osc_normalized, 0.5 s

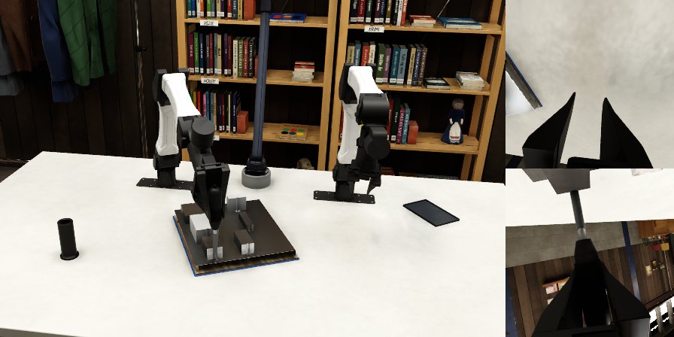R 539 -31 159, 79 43 -43, -48 88 -1, 32. L 298 328 140, 5 -8 -100, 7 99 -8, 40. Camera 1689 208 791, -91 -12 -40, -14 99 2

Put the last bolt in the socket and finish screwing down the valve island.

[0.000, 0.000, 0.000, 0.000, 0.000, 0.000, 0.40, -0.110, 0.187, 0.067, 0.124, 0.065, -0.296, -0.08]
